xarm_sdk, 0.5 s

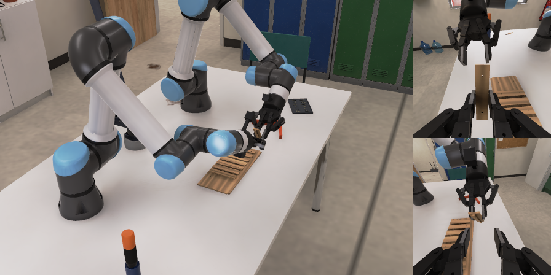R 548 -61 204, 3 90 -44, 100 -6 -6, 43. L 541 36 177, -4 -86 -51, -100 7 -5, 22. Camera 1015 -1300 1013, -40 76 -52, 89 45 -2
right.set_servo_cartesian([547.8, -61.2, 204.1, -171.6, -63.8, 79.0])
right.set_gripper_position(433)
left.set_servo_cartesian([540.6, 35.9, 177.1, -174.5, -59.0, -98.8])
left.set_gripper_position(215)

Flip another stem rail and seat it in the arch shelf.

right.set_servo_cartesian([519.1, -169.8, 185.8, -140.5, -45.8, 32.3])
right.set_gripper_position(445)
left.set_servo_cartesian([502.7, -2.7, 147.1, -169.6, -34.7, -124.2])
left.set_gripper_position(167)
